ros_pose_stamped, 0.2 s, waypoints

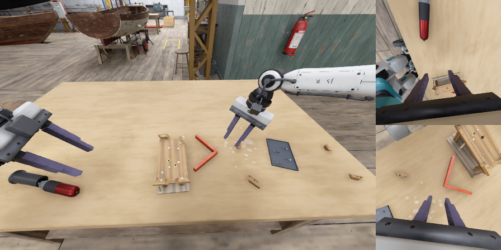R 508 -197 833, -2 24 -97, 68 71 16, 42. L 371 288 926, 9 -43 -90, 100 3 8, 64. Base. Camera 153 -3 1252, 73 -2 -68, -3 -100 0
right_pose: {position: {x: 0.5078, y: -0.1968, z: 0.8333}, orientation: {x: -0.363, y: -0.924, z: -0.109, w: 0.054}}
right_gripper: {position: 0.0415}
left_pose: {position: {x: 0.3707, y: 0.2882, z: 0.9258}, orientation: {x: 0.684, y: 0.693, z: -0.126, w: 0.190}}
left_gripper: {position: 0.0640}
base: {forward: 0.0000, left: 0.0000, turn_left: 0.000}

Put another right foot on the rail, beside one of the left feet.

right_pose: {position: {x: 0.5169, y: -0.2258, z: 0.8244}, orientation: {x: -0.315, y: -0.947, z: -0.059, w: 0.026}}
left_pose: {position: {x: 0.3697, y: 0.2545, z: 0.9253}, orientation: {x: 0.737, y: 0.641, z: -0.139, w: 0.166}}
